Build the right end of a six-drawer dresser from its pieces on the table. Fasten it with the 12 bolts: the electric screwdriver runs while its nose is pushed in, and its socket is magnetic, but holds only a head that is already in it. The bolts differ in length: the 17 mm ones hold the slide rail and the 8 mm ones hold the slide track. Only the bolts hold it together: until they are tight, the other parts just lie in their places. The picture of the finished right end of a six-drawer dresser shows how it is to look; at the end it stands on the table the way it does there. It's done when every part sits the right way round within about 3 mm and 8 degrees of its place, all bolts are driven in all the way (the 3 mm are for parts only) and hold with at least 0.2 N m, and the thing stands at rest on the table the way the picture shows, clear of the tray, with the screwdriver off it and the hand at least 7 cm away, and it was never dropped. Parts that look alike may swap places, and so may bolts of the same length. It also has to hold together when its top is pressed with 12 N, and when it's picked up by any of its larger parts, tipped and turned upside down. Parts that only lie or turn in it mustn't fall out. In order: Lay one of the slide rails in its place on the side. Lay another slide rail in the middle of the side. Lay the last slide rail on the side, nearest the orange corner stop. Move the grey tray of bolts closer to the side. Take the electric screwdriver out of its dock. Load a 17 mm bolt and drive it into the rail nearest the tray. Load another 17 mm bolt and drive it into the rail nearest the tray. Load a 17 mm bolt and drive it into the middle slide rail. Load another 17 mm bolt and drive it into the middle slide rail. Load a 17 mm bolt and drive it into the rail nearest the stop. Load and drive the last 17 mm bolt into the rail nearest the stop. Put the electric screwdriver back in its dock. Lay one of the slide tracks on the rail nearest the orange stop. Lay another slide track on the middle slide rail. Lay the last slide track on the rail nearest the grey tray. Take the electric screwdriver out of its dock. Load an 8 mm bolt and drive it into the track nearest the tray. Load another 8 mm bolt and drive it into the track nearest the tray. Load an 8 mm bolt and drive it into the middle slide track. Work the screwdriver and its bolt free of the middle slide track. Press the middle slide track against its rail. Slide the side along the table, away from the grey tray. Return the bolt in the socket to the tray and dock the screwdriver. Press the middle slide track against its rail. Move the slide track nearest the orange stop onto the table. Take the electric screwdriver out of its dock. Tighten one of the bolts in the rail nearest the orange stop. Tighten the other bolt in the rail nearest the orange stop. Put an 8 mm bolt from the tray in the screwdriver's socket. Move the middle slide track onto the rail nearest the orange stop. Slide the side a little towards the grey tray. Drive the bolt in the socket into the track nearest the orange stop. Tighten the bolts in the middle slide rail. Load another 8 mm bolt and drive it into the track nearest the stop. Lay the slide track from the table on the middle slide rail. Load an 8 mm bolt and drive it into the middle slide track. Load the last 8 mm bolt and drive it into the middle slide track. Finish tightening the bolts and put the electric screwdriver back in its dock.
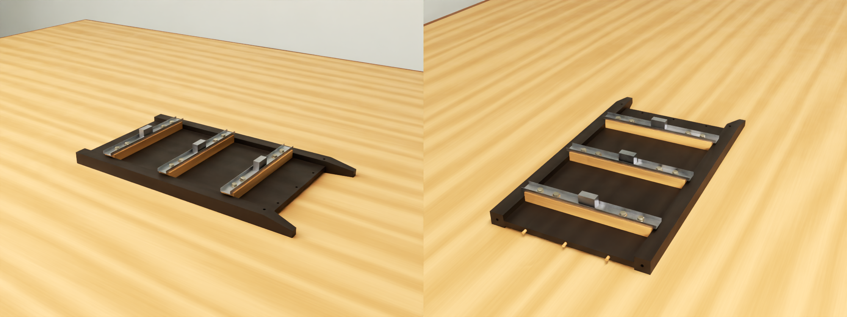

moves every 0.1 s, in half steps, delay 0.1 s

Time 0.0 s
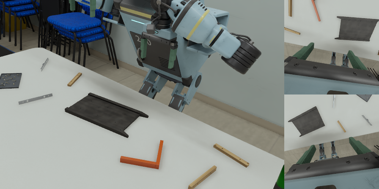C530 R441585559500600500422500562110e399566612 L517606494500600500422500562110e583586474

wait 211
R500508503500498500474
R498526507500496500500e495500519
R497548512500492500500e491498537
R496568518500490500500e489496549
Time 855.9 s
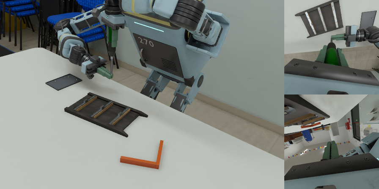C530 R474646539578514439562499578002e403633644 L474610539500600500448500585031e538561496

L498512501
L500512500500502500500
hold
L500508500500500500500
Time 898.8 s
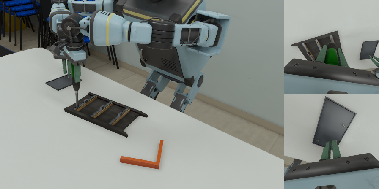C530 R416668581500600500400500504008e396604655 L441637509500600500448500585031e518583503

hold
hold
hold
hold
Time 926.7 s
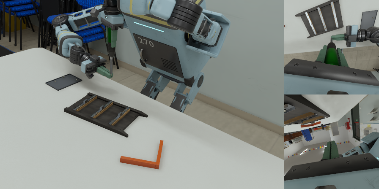C530 R474646539578514438562500578002e400627642 L473610539501600499448501585031e536564496

R502502499500500500507
hold
L502498499
R497498502
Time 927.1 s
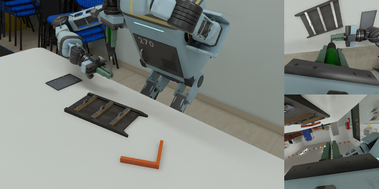C530 R474646539578514438562500578008e400627642 L473610539500600500448500585031e536564496

R484492515
R468486527504500499500
R451484541522504496500
R445488546543508489500 L500502497
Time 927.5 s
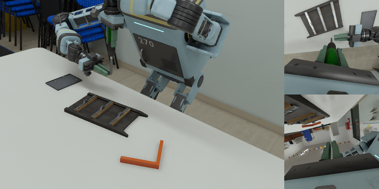C530 R469644543577515439563497578008e400625646 L473610539500600500448500585031e536564496

R451496541560514486500 L500512487
R462504530572518484500 L499522476
R470506523574524485500e490412503 L498536461e513518485
R472506522573528486500 L499546450
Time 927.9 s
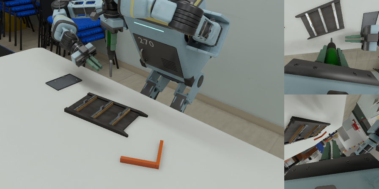C530 R459643551573535442568458560008e397609654 L473614535500600500448500585031e537566495

R473504524571532487500 L500544452
R474504525571538487500 L501530469
R474506525570542489500 L502520483
R474510528569546491500e507428489 L501514492
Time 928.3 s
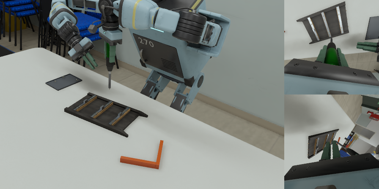C530 R454645556563558449572431511008e396593655 L473622527500600500448500585031e540571491

R474512528568552493500 L501514492
R473514527565556495500 L501512489
R473516527564560498500 L500512490e505500496
R471520528558562500500e509452475 L499512493
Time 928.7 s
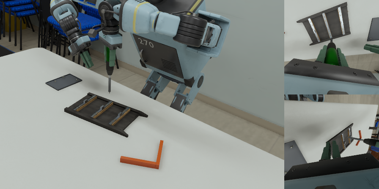C530 R448648562549578461561437451008e398579653 L473626524500600500448500585031e541573490

R470522526552562502500e502486486 L499512493
R469526529549564505500e497512490 L499512493
R470524526547568509500e493524488 L501512494
R468522527545572513500e489532486 L502510496
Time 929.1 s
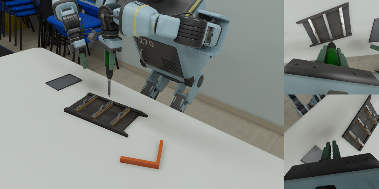C530 R441653568531592475528466410008e399574649 L473629523501600500448500585031e542574489

R467526529542578518500e488540481 L502512499
R465530530538582519500 L500512500
R466536532532578521500e495510468 L500512500
R471540528524566521500e494518469 L499506498
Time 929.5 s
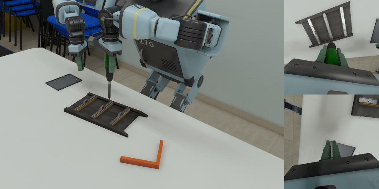C530 R434658574509599493475495403008e397580645 L473632523501600500448500585031e542576488

R485548517514540515500 L498508501e499508498
R493546508e498526484 L500510500
R498524501
R500504497500500500500 L500492500
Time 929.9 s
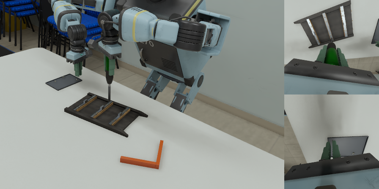C530 R430667577500600500452500412008e396585640 L473633522501600500448500585031e541577488

hold
hold
hold
hold
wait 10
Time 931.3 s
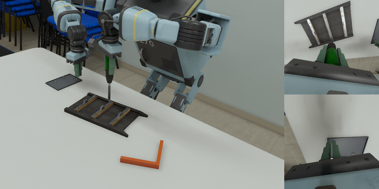C530 R431668577500600501452501412008e396585640 L473633522500600500448500585031e542577488

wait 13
L501502502
L502506503
L504508502
L503508500
L503506500
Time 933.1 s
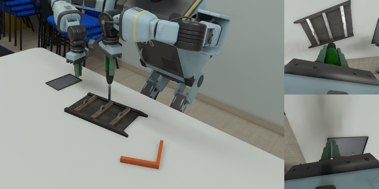C530 R431668577500600501452501412008e396585640 L473635523500600500448500585031e542577488

hold
hold
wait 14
L500500500
L498502501
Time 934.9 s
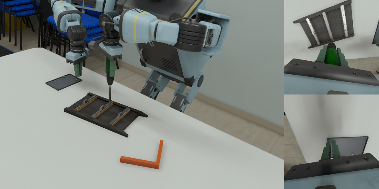C530 R431668577500600501452501412008e396585640 L474636523500600500448500585031e542578488

L497506500
L499506498
L500506500
L500506500
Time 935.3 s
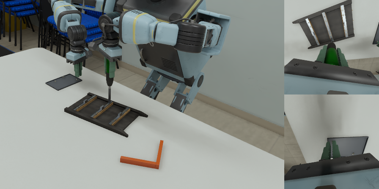C530 R431668577500600501452501412008e396585640 L473637523501600500448500585031e542579488

L500504500
L500498500
hold
hold
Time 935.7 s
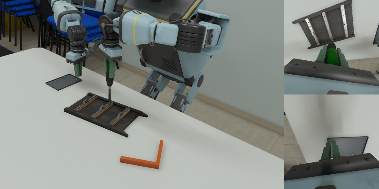C530 R431668577500600501452501412008e396585640 L473637523501600500448500585031e542579488

hold
hold
hold
hold
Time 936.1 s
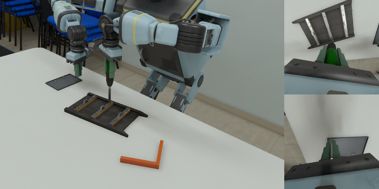C530 R431668577500600501452501412008e396585640 L473637523500600500448500585031e542579488

hold
hold
hold
hold
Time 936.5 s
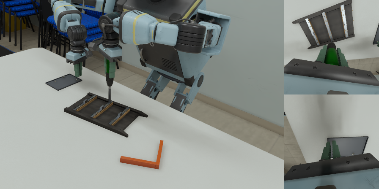C530 R431668577500600501452501412008e396585640 L473637523500600500448500585031e542579488

hold
hold
hold
hold
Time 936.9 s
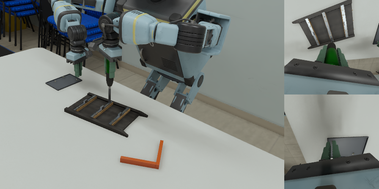C530 R431668577500600501452501412008e396585640 L473637523500600500448500585031e542579488

hold
hold
hold
hold
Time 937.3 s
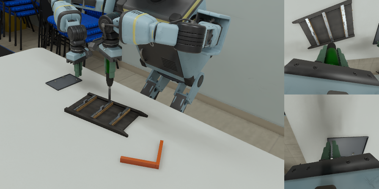C530 R431668577500600501452501412008e396585640 L473637523500600500448500585031e542579488

hold
hold
hold
hold
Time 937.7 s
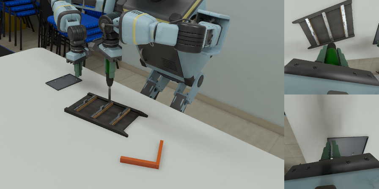C530 R431668577500600501452501412008e396585640 L473637523500600500448500585031e542579488

hold
hold
hold
hold
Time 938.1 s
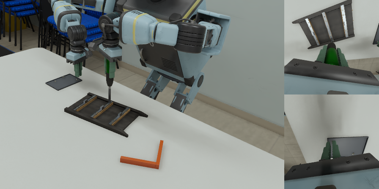C530 R431668577500600501452501412008e396585640 L473637523500600500448500585031e542579488

hold
hold
hold
L501498502
